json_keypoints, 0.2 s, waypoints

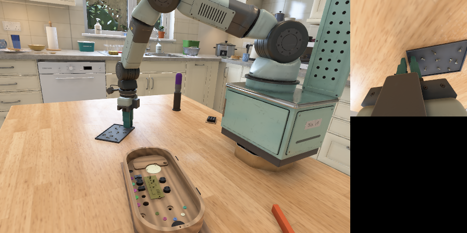R 357 -400 15, 0 0 -100, 67 74 0, 14. Camera 606 414 370, -47 -81 -35, -87 48 7
{"arm": {"points": [356.7, -400.1, 135.0, 345.5, -412.8, 15.0, 368.1, -387.5, 15.0]}}

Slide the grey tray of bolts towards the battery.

{"arm": {"points": [355.1, -400.1, 135.6, 350.0, -407.9, 15.6, 363.2, -392.9, 15.7]}}
